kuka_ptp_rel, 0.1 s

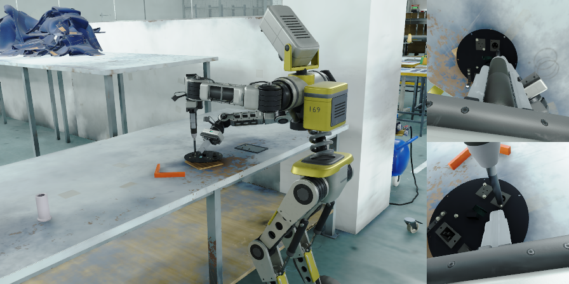R joints 51 13 -57 57 -83 56 -69, 546 46 43, 7 82 -57, 100 -8 1, 0. L joints 93 14 -94 60 -85 89 78, 555 76 177, -1 -1 -100, 53 -85 1, 30. Torso joints 378. Base. Camera -794 1528 649, 62 -73 -27, -77 -64 -3

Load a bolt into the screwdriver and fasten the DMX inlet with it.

R: PTP_REL {A1 0.00, A2 -0.01, A3 0.02, A4 -0.05, A5 0.03, A6 0.02, A7 -0.05}
R: GRIP(0.4)
L: PTP_REL {A1 0.01, A2 -0.19, A3 0.01, A4 -0.17, A5 0.01, A6 0.03, A7 0.03}
L: GRIP(20.3)
